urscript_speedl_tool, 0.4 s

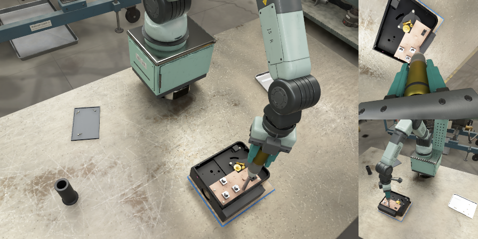R 254 596 337, -1 99 -10, 96 -2 -27, 33. Camera 829, 6 80 60, 100 -8 0

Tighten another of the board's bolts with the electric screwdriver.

speedl(in_tool([-0.023, 0.003, -0.006, 0.03, 0.12, 0.00]), a=5)
rq_move(191)
